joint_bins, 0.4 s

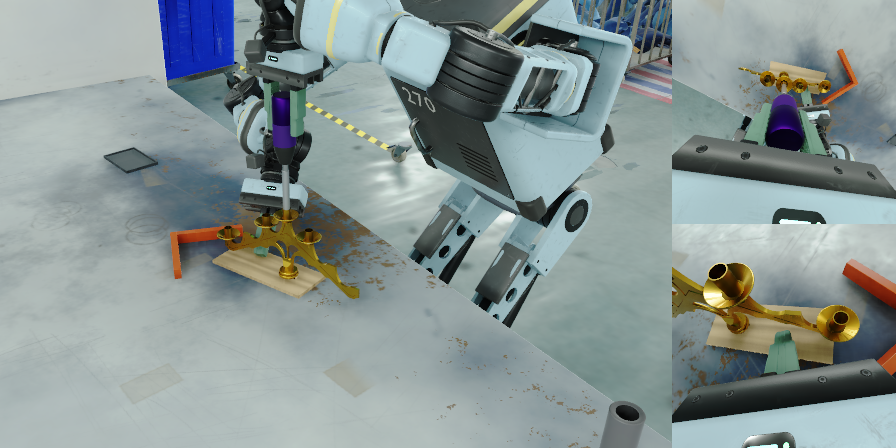R joints 82 28 -75 116 26 -64 44, 505 11 781, 54 48 -69, 66 -76 0, 0. L joints 137 25 -82 95 105 -103 -87, 493 91 1038, 1 0 -100, 35 -94 0, 36. Torso joints 350. Base. Camera 1000 1012 1442, -48 -73 -48, -84 54 1

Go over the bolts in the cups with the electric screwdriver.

127 128 127 126 127 130 128 0 142 127 120 125 141 131 126 1 130 128 128 128
